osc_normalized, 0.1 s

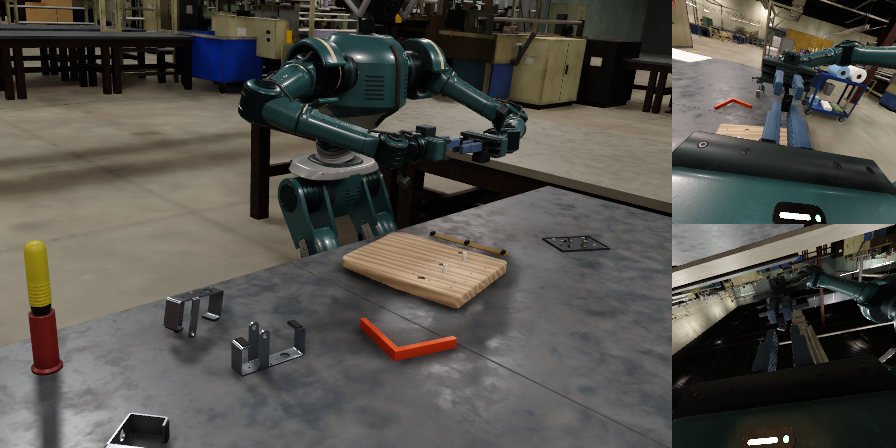R 439 -126 1055, 0 100 -1, -100 0 0, 20. L 441 -84 1035, 1 -100 0, -100 -1 0, 10. Base. Camera 1322 -1359 1353, -67 66 -33, 69 72 5

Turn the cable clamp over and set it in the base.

[0.003, 0.014, 0.003, 0.007, -0.001, 0.007, 0.64, 0.000, 0.000, 0.000, 0.000, 0.000, 0.000, 1.00, 0.000, 0.000, 0.000]
